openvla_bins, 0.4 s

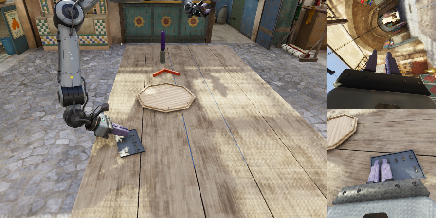R -161 95 892, 77 32 55, 35 51 -79, 10. L 262 -614 1309, 5 35 -94, 59 74 31, 27. Base. Camera 595, 1 -84 -54

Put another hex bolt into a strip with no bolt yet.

136 128 131 126 130 129 27 128 128 128 128 128 128 72 128 128 128
